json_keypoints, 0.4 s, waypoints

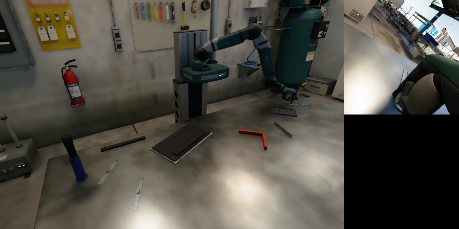R 414 542 11, 18 26 -95, 54 78 31, 0, tips 21 44 80, 17 47 124, 6 44 74. Base. Camera 1191 -713 600, -82 34 -47, 41 91 -5
{"arm": {"points": [392.5, 511.3, 125.2, 408.1, 534.5, 8.1, 418.9, 550.2, 14.4], "thumb": [20.9, 44.1, 80.5], "index": [17.3, 47.3, 124.4], "middle": [6.3, 43.6, 74.1]}, "base": [0.0, 0.0, 0.000]}

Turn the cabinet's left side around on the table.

{"arm": {"points": [405.5, 500.0, 132.1, 421.9, 522.3, 14.9, 433.1, 537.6, 21.2], "thumb": [20.7, 44.0, 80.7], "index": [17.1, 48.1, 124.9], "middle": [6.3, 43.7, 73.5]}}
